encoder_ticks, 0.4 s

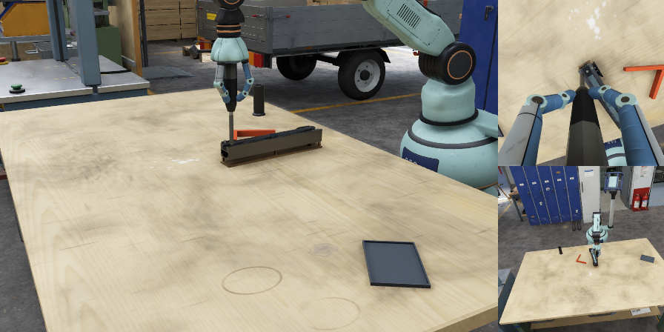R joints 10 36 53 2 80 140, 600 -99 189, 0 1 -100, -87 -50 0, 23, tips 0 -17 145, 20 9 146, -17 11 145. Torso joints 155. Base. Camera 1170 1116 489, -43 -84 -34, -89 46 -1
2160,2461,2654,2075,2959,3640,23,0,-17,145,20,9,146,-17,11,145,155,0,0,2048

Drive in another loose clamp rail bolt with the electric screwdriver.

2159,2462,2662,2074,2950,3640,8,0,10,128,-16,-10,118,15,-7,121,155,0,0,2048
